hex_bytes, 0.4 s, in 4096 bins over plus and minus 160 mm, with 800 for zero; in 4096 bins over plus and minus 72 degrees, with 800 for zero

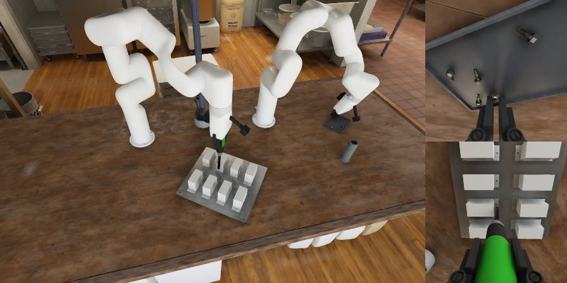R 30 641 642, 2 100 1, -42 2 -91, 34. L 683 833 1039, -15 94 29, -89 0 -45, 6. Camera 1624, 0 71 70, 100 0 0

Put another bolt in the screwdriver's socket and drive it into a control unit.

7FF801800800800800FFF8037FD80D7FB8007F3FD1
